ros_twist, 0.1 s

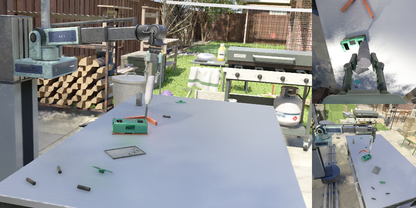R 752 -279 260, -8 -5 -100, 98 16 -9, 37. Base. Camera 1145 -2028 555, -20 95 -23, 98 21 5

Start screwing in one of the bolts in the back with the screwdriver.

twist: {linear: {x: 0.007, y: 0.005, z: -0.003}, angular: {x: -0.03, y: 0.04, z: 0.00}}
gripper: {position: 0.001}
cmd_vel: {linear: {x: 0.000, y: 0.000}, angular: {z: 0.00}}
